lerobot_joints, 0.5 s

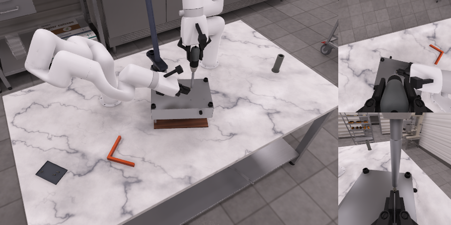R joints 91 -53 -82 163 -51 -3 -18, 391 -69 228, 30 82 -49, 94 -34 1, 2. L joints 8 -10 39 100 -5 71 34, 403 -36 417, 32 -8 -94, -25 -97 0, 36. Camera 1110 -552 1049, -58 33 -75, 49 87 0
{"right_j1.pos": 91.0, "right_j2.pos": -53.2, "right_j3.pos": -82.0, "right_j4.pos": 163.2, "right_j5.pos": -51.5, "right_j6.pos": -3.5, "right_j7.pos": -18.4, "right_grip.pos": 2, "left_j1.pos": 8.4, "left_j2.pos": -9.7, "left_j3.pos": 39.1, "left_j4.pos": 99.7, "left_j5.pos": -5.0, "left_j6.pos": 71.2, "left_j7.pos": 34.3, "left_grip.pos": 41}

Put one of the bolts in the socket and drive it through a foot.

{"right_j1.pos": 91.1, "right_j2.pos": -53.4, "right_j3.pos": -81.9, "right_j4.pos": 163.0, "right_j5.pos": -51.4, "right_j6.pos": -3.2, "right_j7.pos": -18.4, "right_grip.pos": 17, "left_j1.pos": 8.4, "left_j2.pos": -9.7, "left_j3.pos": 39.1, "left_j4.pos": 99.5, "left_j5.pos": -4.9, "left_j6.pos": 71.3, "left_j7.pos": 34.3, "left_grip.pos": 29}
